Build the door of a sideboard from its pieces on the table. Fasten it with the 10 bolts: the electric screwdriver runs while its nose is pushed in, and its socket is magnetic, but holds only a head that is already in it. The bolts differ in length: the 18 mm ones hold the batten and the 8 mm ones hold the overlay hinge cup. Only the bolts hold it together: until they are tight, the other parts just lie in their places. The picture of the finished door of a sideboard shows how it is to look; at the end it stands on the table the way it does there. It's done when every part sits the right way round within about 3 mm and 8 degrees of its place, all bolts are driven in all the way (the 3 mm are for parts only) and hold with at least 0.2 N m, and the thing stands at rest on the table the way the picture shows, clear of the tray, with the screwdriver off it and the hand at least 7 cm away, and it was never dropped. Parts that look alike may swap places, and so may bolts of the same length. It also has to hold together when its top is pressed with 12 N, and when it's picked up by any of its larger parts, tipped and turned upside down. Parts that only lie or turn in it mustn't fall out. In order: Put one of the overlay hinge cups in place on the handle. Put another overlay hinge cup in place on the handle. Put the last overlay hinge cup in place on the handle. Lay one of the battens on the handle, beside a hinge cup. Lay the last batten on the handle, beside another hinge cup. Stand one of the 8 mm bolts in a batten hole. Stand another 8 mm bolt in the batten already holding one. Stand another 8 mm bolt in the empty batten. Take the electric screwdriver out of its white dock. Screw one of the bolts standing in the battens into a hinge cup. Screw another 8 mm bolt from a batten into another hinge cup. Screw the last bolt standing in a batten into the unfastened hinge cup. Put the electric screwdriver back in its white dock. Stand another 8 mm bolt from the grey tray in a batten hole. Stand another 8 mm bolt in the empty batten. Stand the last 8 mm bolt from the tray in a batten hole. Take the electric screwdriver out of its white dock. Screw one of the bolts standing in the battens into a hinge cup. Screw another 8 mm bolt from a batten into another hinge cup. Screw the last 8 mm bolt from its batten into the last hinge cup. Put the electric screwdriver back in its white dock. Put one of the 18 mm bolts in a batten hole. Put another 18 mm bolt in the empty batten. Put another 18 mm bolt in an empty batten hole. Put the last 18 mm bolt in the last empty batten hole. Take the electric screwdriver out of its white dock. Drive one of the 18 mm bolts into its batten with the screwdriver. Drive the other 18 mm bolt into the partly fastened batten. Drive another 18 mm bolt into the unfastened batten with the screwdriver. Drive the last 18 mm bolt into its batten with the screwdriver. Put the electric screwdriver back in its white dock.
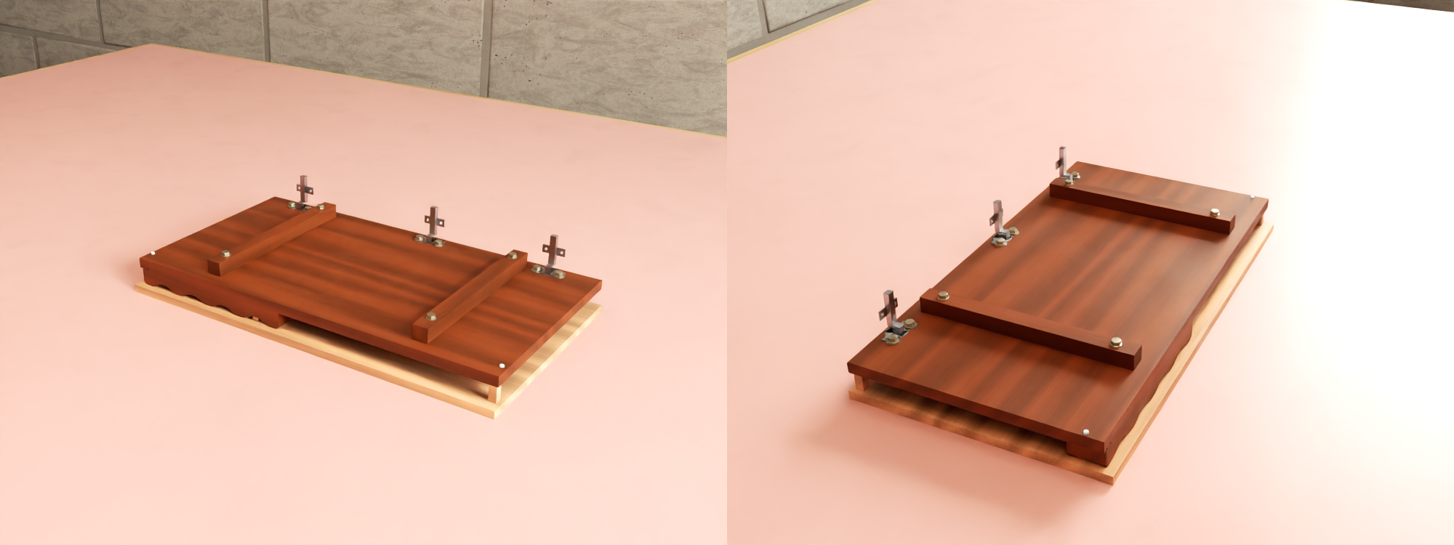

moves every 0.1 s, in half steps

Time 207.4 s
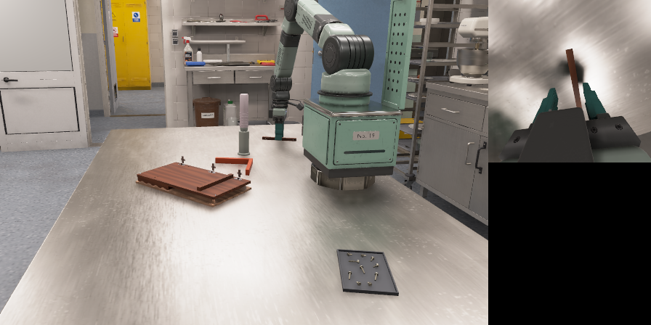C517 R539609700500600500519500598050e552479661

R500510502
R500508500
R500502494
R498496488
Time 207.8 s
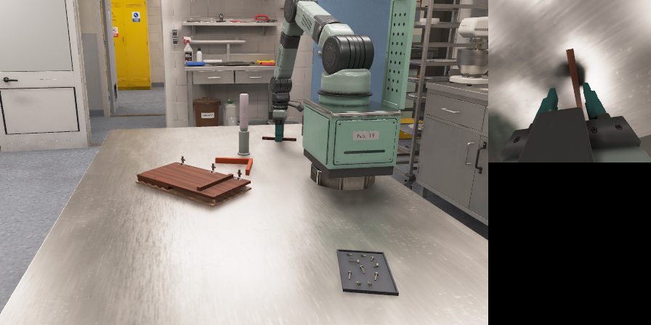C517 R539610699500600500519500598050e552480662

R496494488
R496496488
R498498488
R498496488
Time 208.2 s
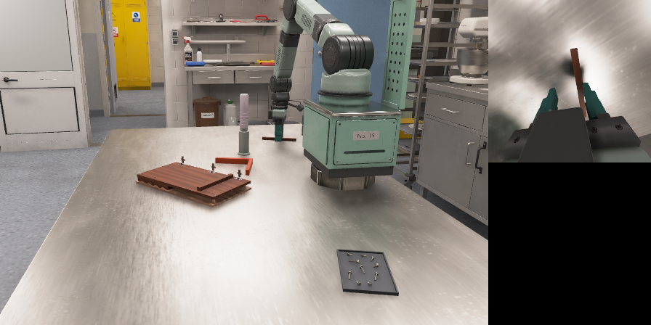C517 R539609697500600501519500598050e551478661

R498496490
R498496490
R498496490
R496496490
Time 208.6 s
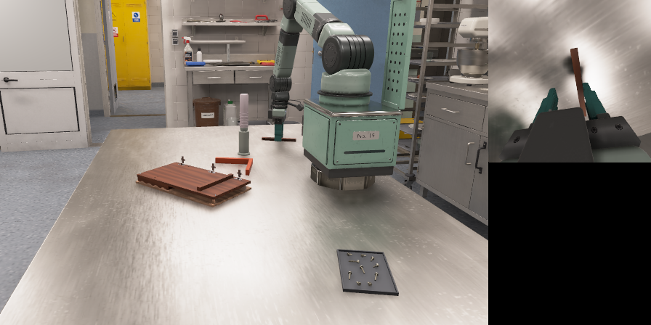C517 R538608695500600501519499598050e551477660

R498496490
R498498490
R498494494
R498488496
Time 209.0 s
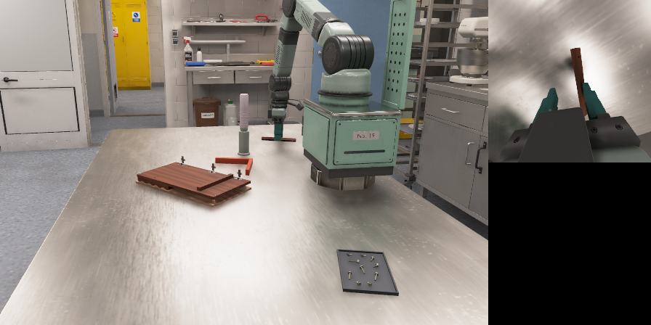C517 R538607693500600501519499598050e550476659

hold
hold
hold
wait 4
R500496500
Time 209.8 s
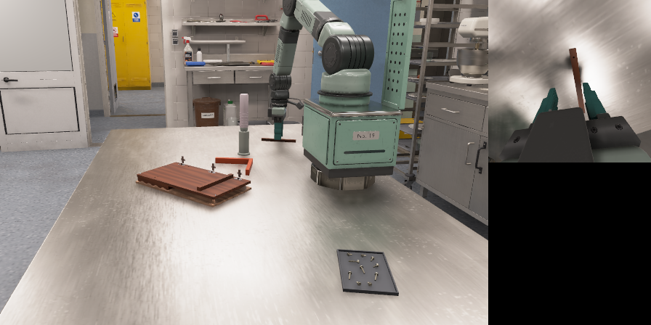C517 R538606693500600501519500598050e550475659

R500490500
R504482502
R512472508
R519472517
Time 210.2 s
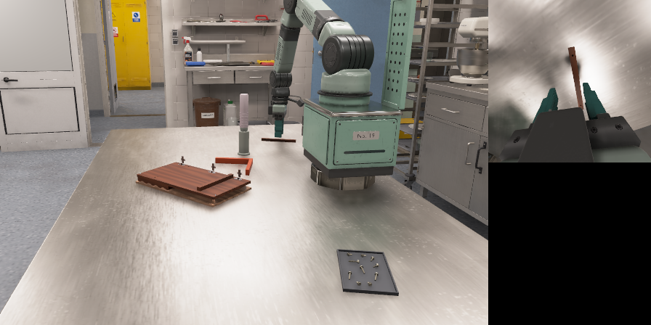C517 R539603694500600500519500598050e551472657

R525478525
R523490521
hold
hold
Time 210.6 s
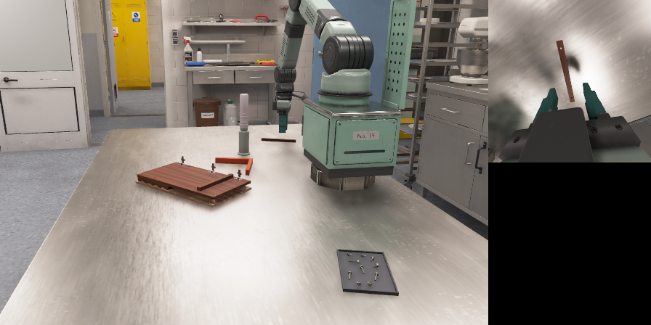C517 R543600698500600500519500598050e555471658

hold
hold
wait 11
R500504500498500498480
R498512498
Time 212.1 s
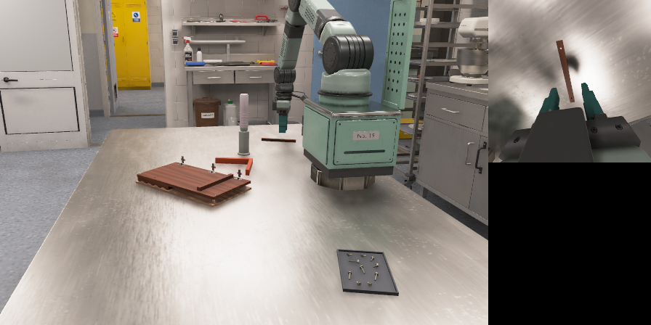C517 R543600697501600500519500598038e555471658

R496522496500500500500
R498532498
R498536498
R498532500
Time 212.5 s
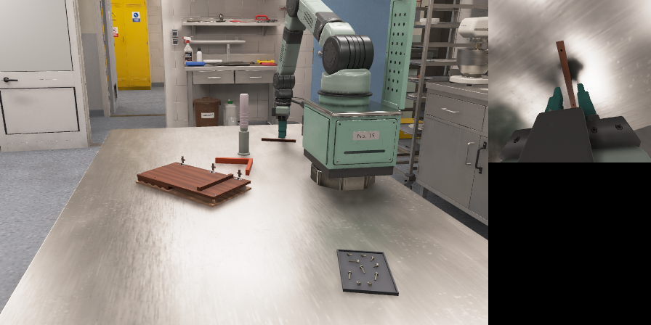C517 R542607697500600500519500598030e554475660

R500524500
R500518500
R500512500
hold
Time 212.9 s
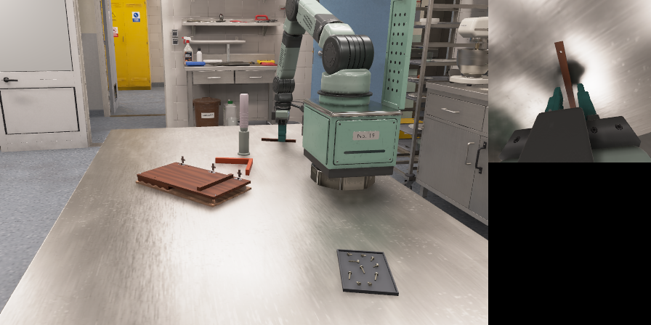C517 R542610697500600500519500598030e553479661

hold
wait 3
R500500500500502500470
hold
R500500500500500500500
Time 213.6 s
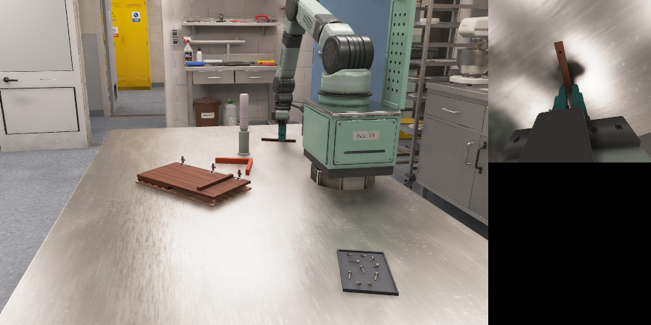C517 R542610697500600500520500598011e553479662

hold
hold
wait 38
R500496500
R500488500
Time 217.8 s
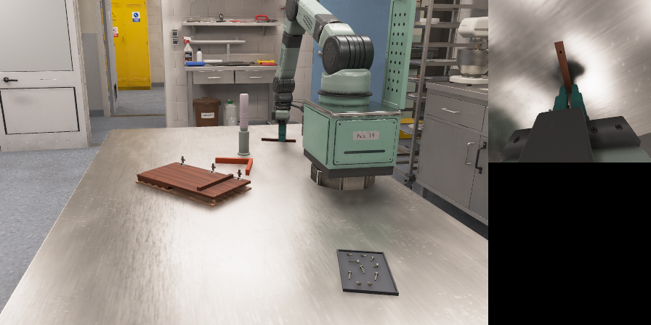C517 R542610697500600500520500598010e553479661

R500478500
R500474500
R498470502
R492462502
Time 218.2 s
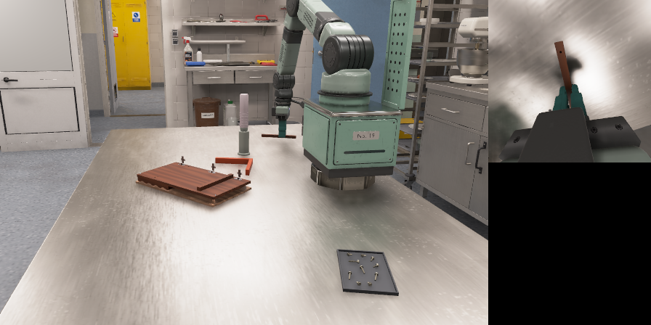C517 R542605697500600500520500598010e554475660

R478450503500496500500
R454442504500490500500
R430440505500486500500
R412448503498484500500
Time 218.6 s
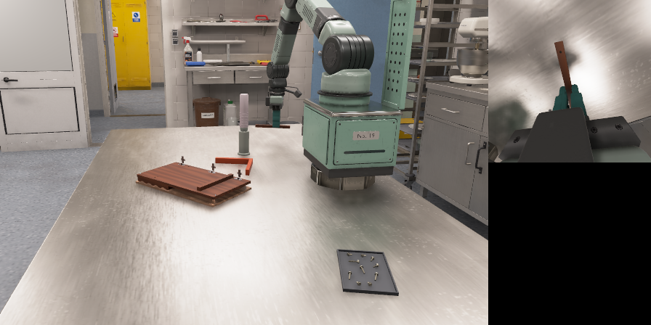C517 R534594698500600500514500599010e550468655

R402458496498484500500
R396466488500482500500
R395472482502482500500
R397478476500482500500
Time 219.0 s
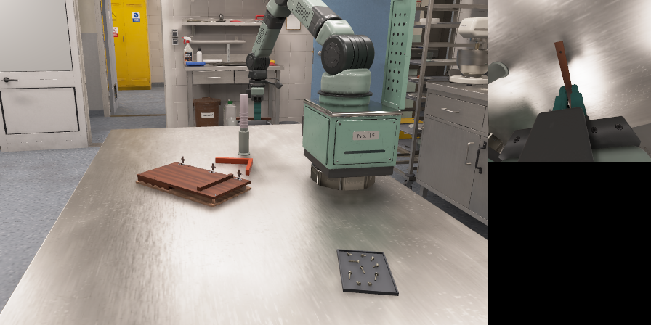C517 R513586696500600500502500600010e541467649

R399480472500482500500
R399482464500482500500
R400484456500480500500
R402486450500480500500
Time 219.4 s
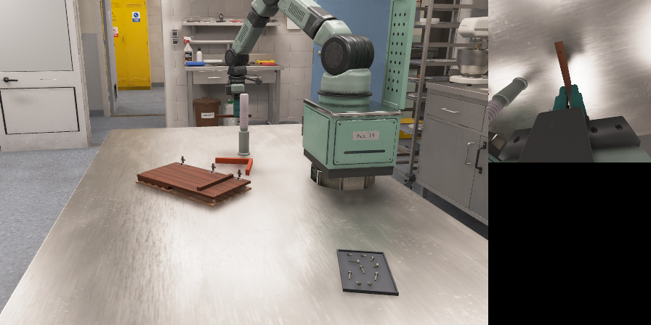C517 R492583689501600500489500599010e531468644

R406488445500482502500
R412490439500482502500
R414492435500480500500
R419494429500480500500
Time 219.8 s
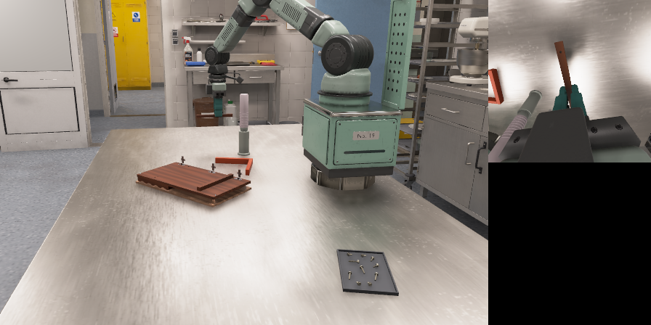C517 R474580677500600500475500597010e522469637

R423496423500482500500
R427496417500482500500
R433498415500482500500
R439500412500482500500
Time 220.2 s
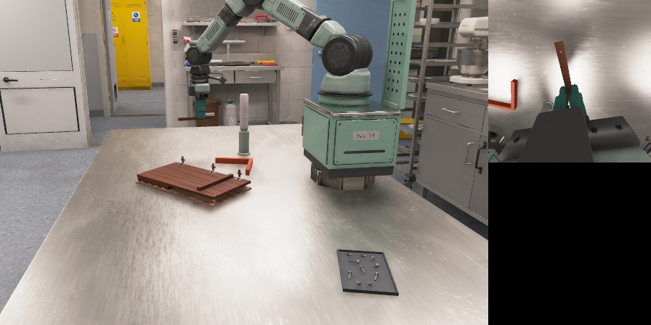C517 R459580661500600500463500593010e514470628

R444502404500482500500
R449502404500482500500
R454504398500482500500
R464506401500482500500
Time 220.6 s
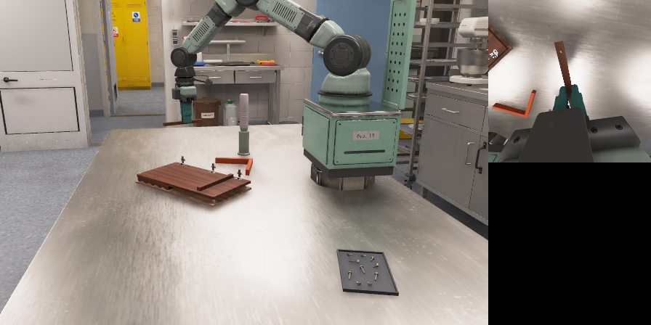C517 R448580641501600501451500587010e507470618

R470508397498482500500
R476508395498482502500
R482510395500480500500
R488512395500480500500
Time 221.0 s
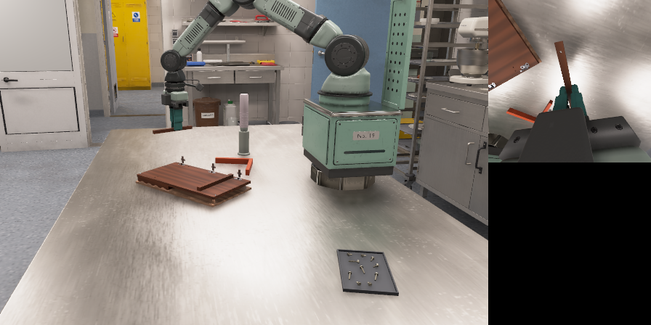C517 R443582619500600500440500580010e503469608

R494514394500482500500
R502516396500482500500
R508520396500482500500
R516526397500482500500
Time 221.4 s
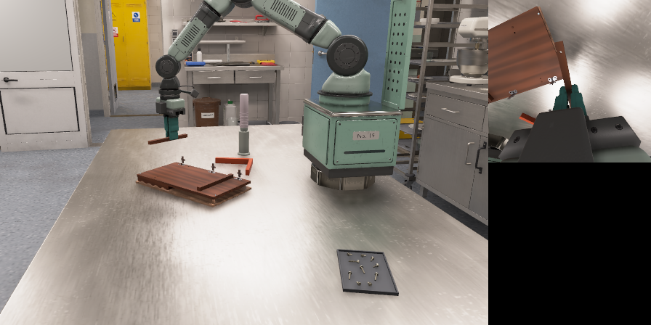C517 R442585597500600500430500571010e500469597

R522532403500482500500
R523540409500484500500
R521546425500486500500
R516550449498490500500
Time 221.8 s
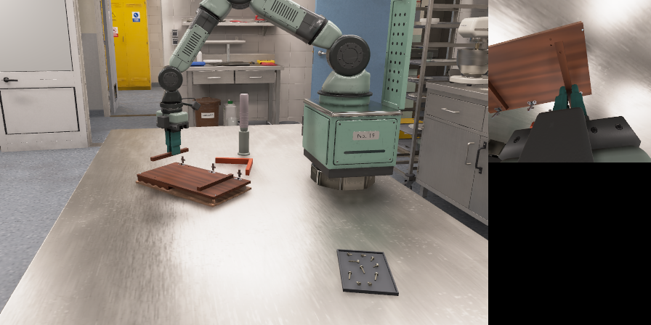C517 R447593579500600501422500563010e498471586

R511546472
R507538486
R500524494
R498512500
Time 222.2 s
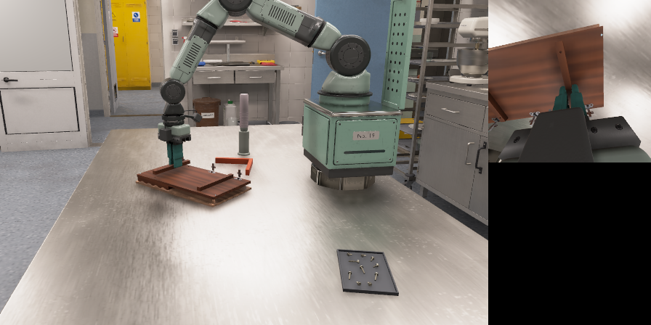C517 R448601575500600500421500561010e495476584

hold
hold
hold
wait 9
R502504500502500500500
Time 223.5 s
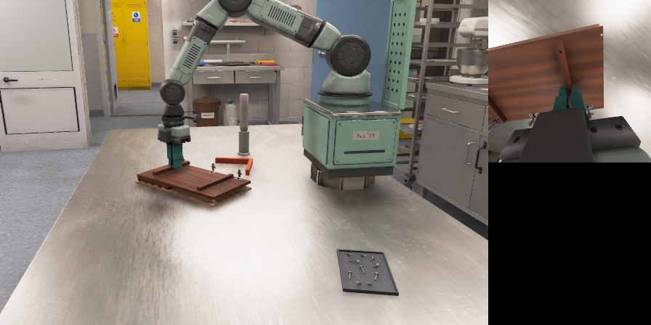C517 R448602575500600500421500561010e495476584

R502508502
R502512502
R500510502
R500508500
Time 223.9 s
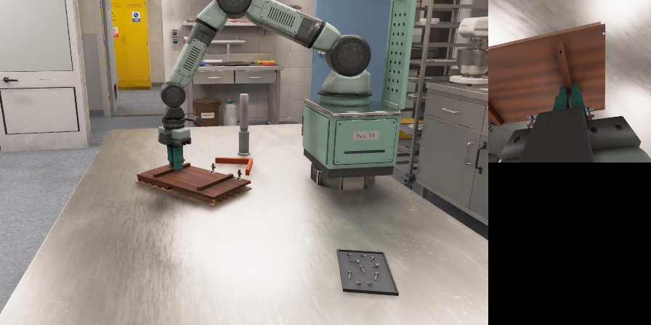C517 R448603575500600500421500561010e494478584

R500508500
R500508500
R498506500
R498504498
R500504498
hold
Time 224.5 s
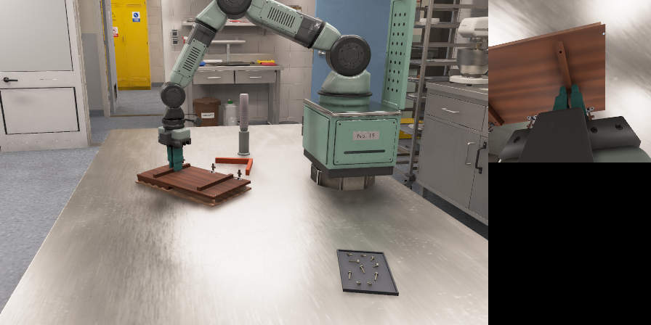C517 R448604575500600500421500561010e494478584

R502502498
R502502500
hold
R502504502
hold
R500504502
hold
hold
R500502500
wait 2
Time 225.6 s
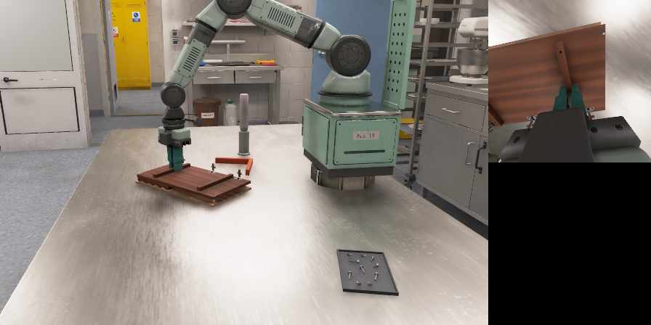C517 R448604575500600501421500561010e494478584

hold
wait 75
R500500500500498500514
hold
hold
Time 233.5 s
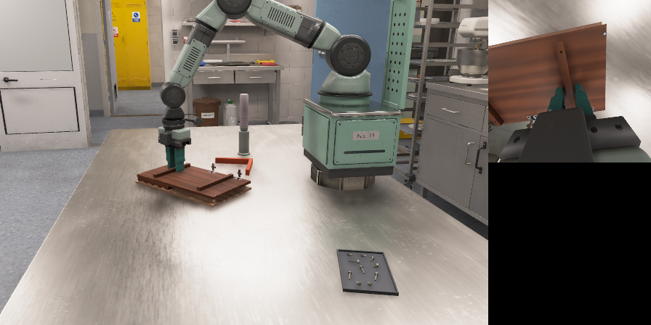C517 R448604575500600501420500560024e494478584

hold
R500496500
R500488500
R500478500
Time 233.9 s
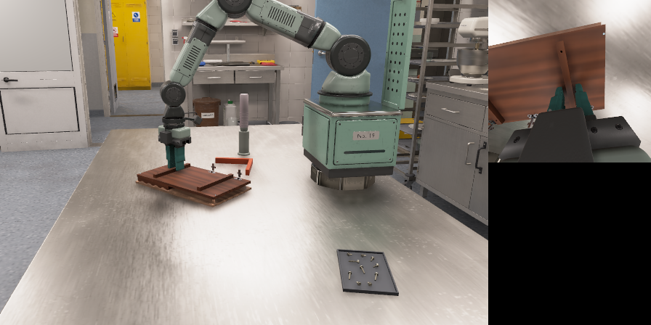C517 R448602575500600501420500560024e494477584

R500474500
R502472498
R510464490500496500500
R521458475500492500500
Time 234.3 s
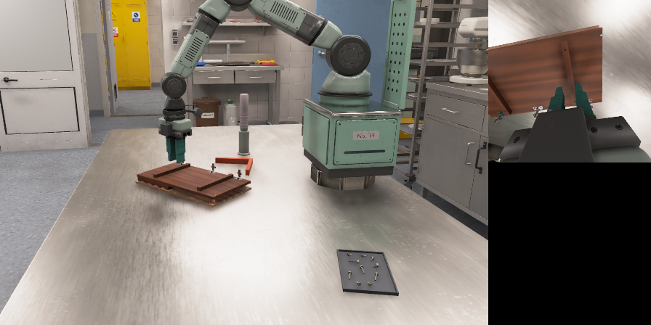C517 R450595574500600501419500559024e497472584

R540458451500484500500
R555464432500478500500
R565470418500472500500
R569478418500472498500
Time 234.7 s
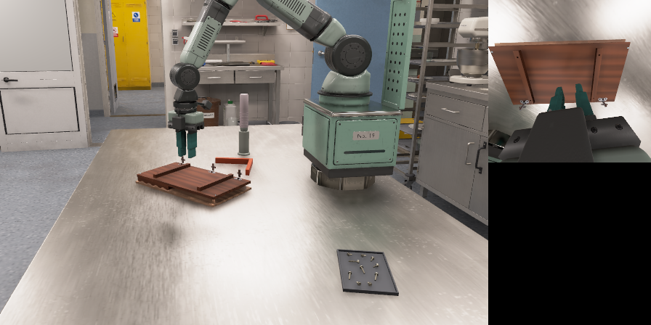C517 R461588559500600501411499545024e503463577

R571482417500470498500
R571484417500470500540
R571488417500470500540
R571490415500472500540
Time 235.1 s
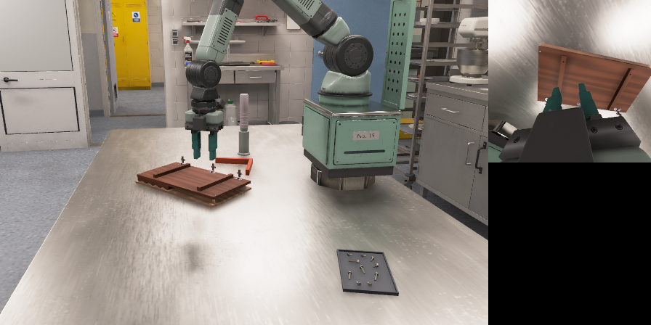C517 R476585542500600501403499525043e509456566

R569494416500472498540
R569494412500470500540
R571498413500470500530
R571498413500470500500
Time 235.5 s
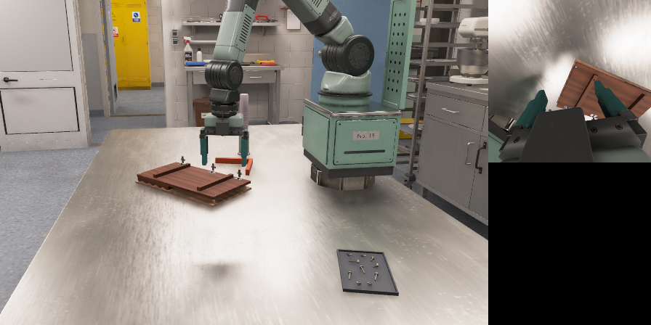C517 R490584525499600501400499505094e516454554

R569496412498470498500
R571496413498470498500
R569498416500472500500
R571500413500470500500
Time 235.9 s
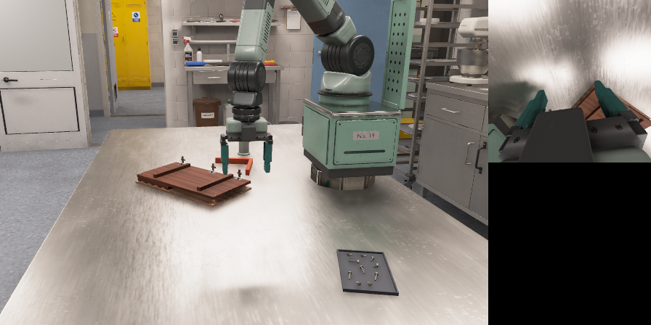C517 R505584507500600501401500483094e522453543

R571502413500470500500
R567502416500472500500
R569502414500470500500
R567502414500470500500
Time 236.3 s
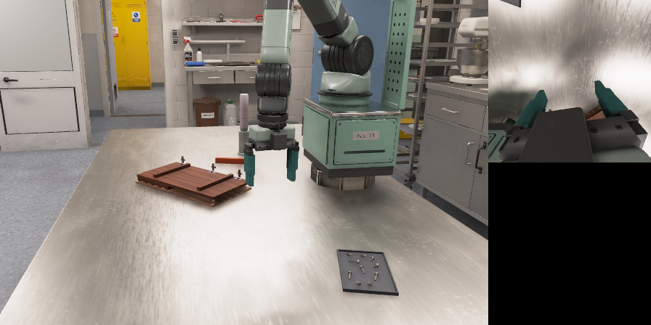C517 R519584489500600501407500463094e529456532

R571502413500470500500
R571502413500470500500
R571502413498470500500
R573504413498470498500
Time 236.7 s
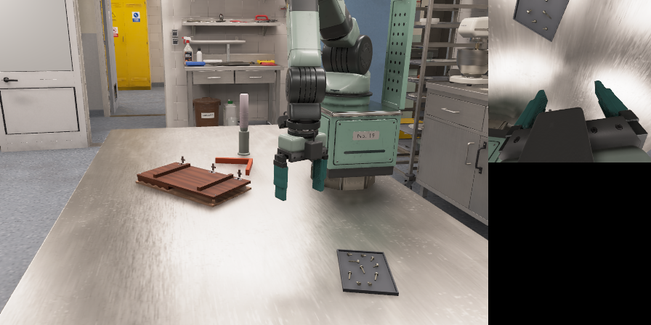C517 R533585471499600500417500444094e536460522

R571504415500472500500
R571504417500472500500
R571504417500470500500
R567504418500472500500
